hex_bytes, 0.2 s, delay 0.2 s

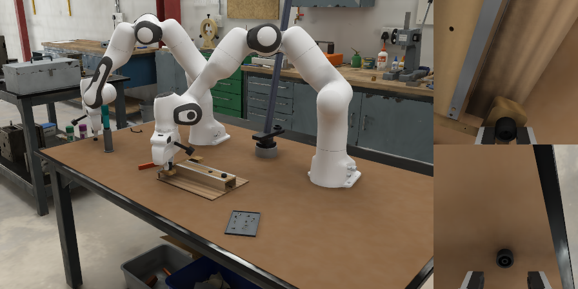R -633 644 2079, 0 100 0, -44 0 90, 44. L -198 620 1556, 0 100 -1, -28 -1 -96, 21. Camera 686, 0 33 95, 100 1 0

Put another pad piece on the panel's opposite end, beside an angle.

8007FF80080080080073F8008008008008008008D4
